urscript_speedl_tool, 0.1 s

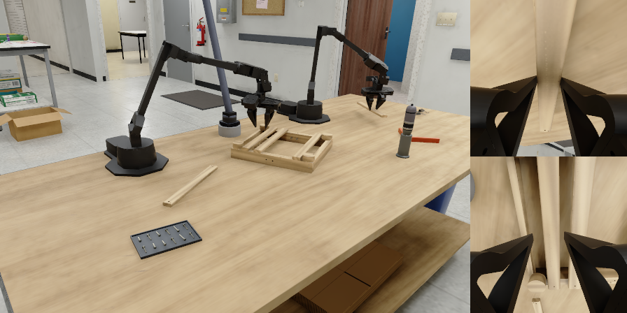R 100 418 1360, 1 100 6, 89 2 -46, 40. L 692 454 1776, -2 97 24, -100 0 -8, 28. Camera 512, 0 37 93, 100 0 0

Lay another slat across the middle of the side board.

speedl(in_tool([-0.048, -0.057, -0.088, 0.37, 0.75, 0.02]), a=5) # right
rq_move(100) # right
speedl(in_tool([0.032, 0.054, -0.193, -0.07, 0.19, 0.10]), a=5) # left
rq_move(185) # left
